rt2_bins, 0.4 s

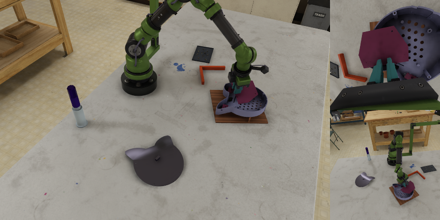R 438 89 75, -4 29 -96, 57 -78 -26, 15. Camera 542 -841 811, -31 64 -70, 90 44 1

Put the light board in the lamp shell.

0 128 130 124 128 128 128 214
